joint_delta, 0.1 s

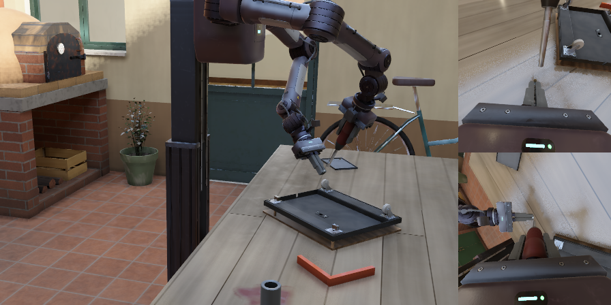R joints 84 16 -110 78 -59 27 96, 425 14 967, -37 33 -87, 75 -44 -49, 35. L joints 44 46 -125 101 33 -25 -124, 350 88 818, 57 -47 -68, -64 -77 -1, 2. Torso joints 876. Base. Camera 518 -1747 1367, -26 93 -26, 96 27 1

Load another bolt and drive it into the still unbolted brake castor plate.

R497499500497502502498465 L493491501493510503494499 B500500500
